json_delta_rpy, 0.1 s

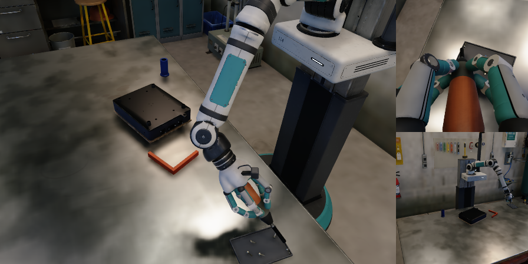R 512 385 110, -37 64 -68, 60 -39 -70, 31, tips 0 -21 146, 21 -6 146, 14 20 146, -14 20 145, -22 -6 146. Base. Camera 874 729 773, -34 -68 -65, -90 43 2

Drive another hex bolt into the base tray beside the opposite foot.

{"arm": {"position": {"x": -4.0, "y": -10.0, "z": -7.3}, "rotation": {"roll": 4.8, "pitch": -0.9, "yaw": -2.2}, "grip": 0.10, "ring": {"ring_x": -0.5, "ring_y": 0.3, "ring_z": 0.9}}}
